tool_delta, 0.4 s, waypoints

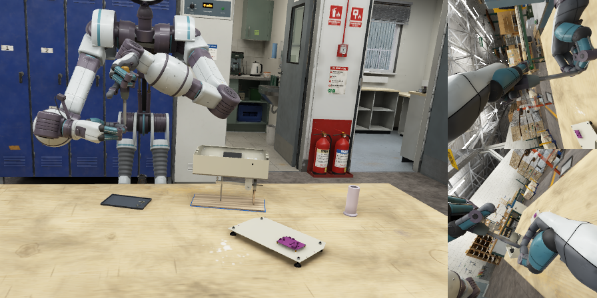R -321 281 1348, 83 2 56, 55 14 -82, 0, tips 24 50 133, 28 65 135, 9 55 83. L -267 134 1309, 70 42 -57, 59 11 80, 0, tips 84 -118 98, 31 -46 90, 8 -50 81. Base. Camera 532, 2 24 97, 100 -6 0

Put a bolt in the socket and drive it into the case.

R502504500500500500501t501507496i501493496m500501497 L500500500500500500500t499501501i500500495m500498495 B500500500
